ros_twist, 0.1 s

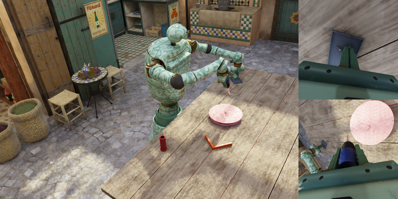R 536 -32 294, 0 49 -87, 1 -87 -49, 37. L 385 548 15, 0 0 -100, 69 72 0, 2. Base. Camera 1136 -1468 1173, -57 62 -54, 78 62 -11

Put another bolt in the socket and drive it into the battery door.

right_twist: {linear: {x: 0.000, y: 0.000, z: 0.000}, angular: {x: 0.00, y: 0.00, z: 0.00}}
right_gripper: {position: 0.020}
left_twist: {linear: {x: -0.002, y: -0.002, z: 0.020}, angular: {x: 0.00, y: 0.00, z: 0.00}}
left_gripper: {position: 0.000}
cmd_vel: {linear: {x: 0.000, y: 0.000}, angular: {z: 0.00}}
